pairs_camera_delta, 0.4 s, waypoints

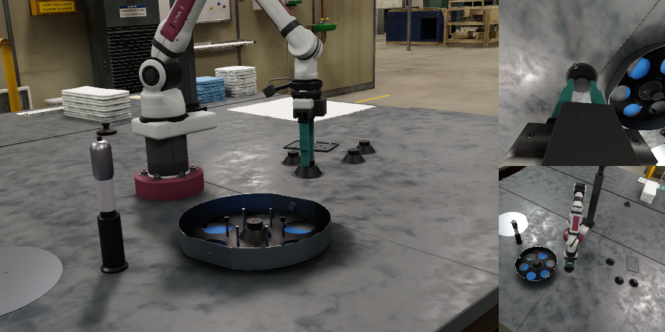R 128 -16 1262, 5 96 27, -34 27 -90, 30. Camera 435, -5 -96 -27

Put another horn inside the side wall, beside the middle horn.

position x=-22 y=+21 z=-98 rotation rx=+0.6 ry=+28.5 rz=+8.4 grip=-29
